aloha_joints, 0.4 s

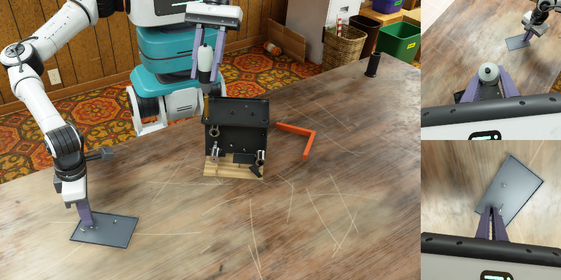R joints 65 54 -76 70 -101 79 -67, 521 -418 15, 0 0 -100, 99 -12 0, 6. L joints 104 18 -80 107 79 -78 54, 469 -72 333, 45 -36 -82, -62 -78 0, 37. Torso joints 348. Base. Camera 1245 -359 798, -73 28 -63, 37 93 -1
[1.809, 0.308, -1.390, 1.865, 1.371, -1.364, 0.935, 0.29, 1.140, 0.936, -1.328, 1.221, -1.769, 1.384, -1.175, 0.05, 0.348, 0.000, 0.000, 0.000]

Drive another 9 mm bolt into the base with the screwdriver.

[1.810, 0.309, -1.387, 1.872, 1.369, -1.366, 0.943, 0.21, 1.140, 0.936, -1.328, 1.222, -1.769, 1.383, -1.175, 0.03, 0.349, 0.000, 0.000, 0.000]
